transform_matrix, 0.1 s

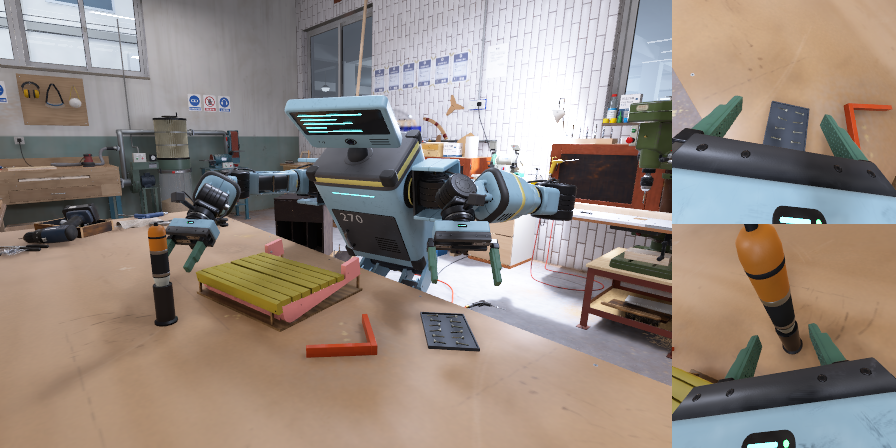R 807 -61 880, 76 32 -57, 39 -92 0, 66. L 515 495 884, 61 36 -70, 51 -86 0, 110. Base. Camera 1240 719 1153, -78 -59 -22, -60 80 0
right matrix: 0.529 0.387 0.756 0.807 0.219 -0.922 0.318 -0.061 0.820 -0.003 -0.572 0.880; gripper: 0.066
left matrix: 0.607 0.510 0.610 0.515 0.358 -0.860 0.362 0.495 0.710 -0.001 -0.704 0.884; gripper: 0.110
base: 0.000 0.000 0.000

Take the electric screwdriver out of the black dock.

right matrix: 0.529 0.387 0.756 0.815 0.219 -0.922 0.318 -0.059 0.820 -0.003 -0.572 0.880
